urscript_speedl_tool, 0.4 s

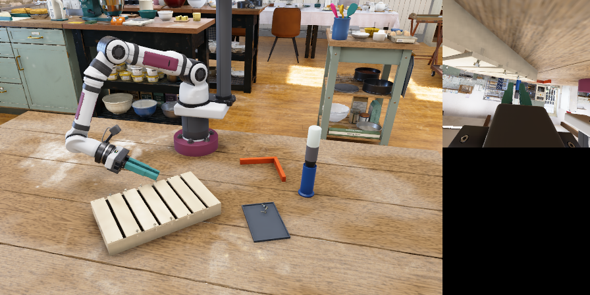R -201 548 856, 91 41 -10, 7 8 99, 12. Camera 1376, 0 47 88, 100 0 0

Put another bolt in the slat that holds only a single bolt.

speedl(in_tool([-0.045, -0.013, 0.034, -0.41, 0.47, -1.09]), a=5)
rq_move(216)
